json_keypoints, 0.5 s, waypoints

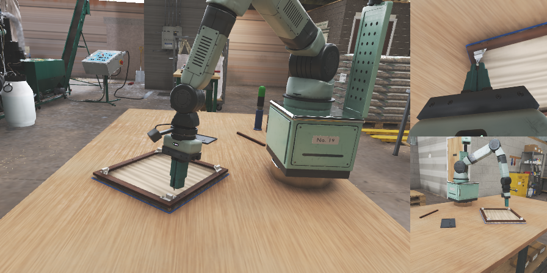R 408 200 59, 9 10 -99, 77 -64 0, 6. Camera 373 879 396, -4 -96 -29, -100 3 5
{"arm": {"points": [397.1, 188.1, 177.5, 397.6, 208.8, 58.6, 417.6, 192.1, 58.6]}}

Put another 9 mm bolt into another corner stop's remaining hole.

{"arm": {"points": [396.2, 188.7, 158.4, 399.0, 207.7, 39.5, 414.6, 194.7, 39.5]}}
